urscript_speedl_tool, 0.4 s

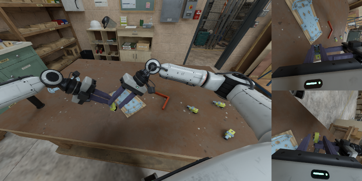R -103 369 293, -68 70 -22, -67 -71 -21, 56. L -139 383 327, 69 70 19, 67 -71 22, 22. Base. Head -18 43. Camera 537, 0 68 73, 100 0 0

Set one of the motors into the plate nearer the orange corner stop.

speedl(in_tool([0.000, 0.002, 0.048, 0.00, -0.01, 0.01]), a=5) # right
rq_move(224) # right
speedl(in_tool([0.000, 0.000, 0.000, 0.00, 0.00, 0.00]), a=5) # left
rq_move(254) # left
set_base([0.000, 0.000, 0.000])
set_head([0.00, 0.00])
